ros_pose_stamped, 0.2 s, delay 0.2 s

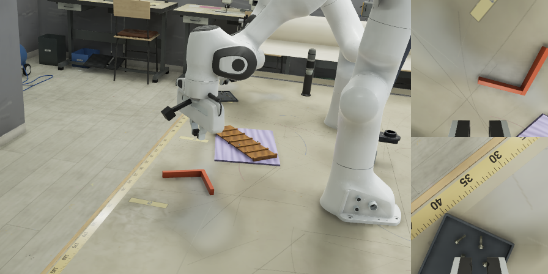R 605 -570 58, 34 -27 -90, -63 -78 0, 13. L 481 470 200, 0 0 -100, 68 -74 0, 17. Camera 202 1714 701, 19 -91 -37, -97 -23 7
right_pose: {position: {x: 0.6054, y: -0.5699, z: 0.0575}, orientation: {x: 0.920, y: -0.325, z: 0.209, w: 0.072}}
right_gripper: {position: 0.0130}
left_pose: {position: {x: 0.4813, y: 0.4695, z: 0.2001}, orientation: {x: -0.932, y: -0.363, z: -0.001, w: 0.000}}
left_gripper: {position: 0.0165}

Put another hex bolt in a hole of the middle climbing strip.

right_pose: {position: {x: 0.6091, y: -0.5752, z: 0.0320}, orientation: {x: 0.917, y: -0.323, z: 0.220, w: 0.077}}
left_pose: {position: {x: 0.4814, y: 0.4695, z: 0.2001}, orientation: {x: -0.932, y: -0.364, z: -0.001, w: 0.001}}
